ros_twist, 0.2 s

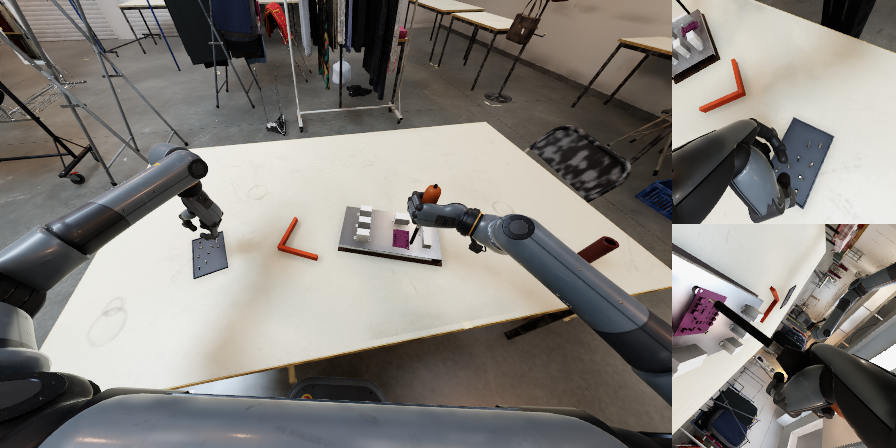R 570 -187 191, 96 25 -9, -26 96 -7, 0, tips 38 57 106, 24 36 71, 6 35 70, -12 32 65. L 508 417 83, -11 56 -82, 9 83 55, 4, tips 17 -32 107, 25 -60 109, 6 -44 75, -13 -40 67. Base. Camera 128 3 602, 64 2 -77, 4 -100 0

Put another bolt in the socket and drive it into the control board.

right_twist: {linear: {x: 0.002, y: 0.002, z: -0.037}, angular: {x: 0.00, y: 0.00, z: 0.00}}
right_gripper: {position: 0.000}
right_thumb: {thumb_x: 0.000, thumb_y: 0.000, thumb_z: 0.000}
right_index: {index_x: 0.000, index_y: 0.000, index_z: 0.000}
right_middle: {middle_x: 0.000, middle_y: 0.000, middle_z: 0.000}
right_ring: {ring_x: 0.000, ring_y: 0.000, ring_z: 0.000}
left_twist: {linear: {x: -0.020, y: 0.020, z: -0.036}, angular: {x: -0.87, y: -0.01, z: 1.16}}
left_gripper: {position: 0.004}
left_thumb: {thumb_x: 0.000, thumb_y: 0.000, thumb_z: 0.000}
left_index: {index_x: 0.000, index_y: 0.000, index_z: 0.000}
left_middle: {middle_x: 0.000, middle_y: 0.000, middle_z: 0.000}
left_ring: {ring_x: 0.000, ring_y: 0.000, ring_z: 0.000}
cmd_vel: {linear: {x: 0.000, y: 0.000}, angular: {z: 0.00}}
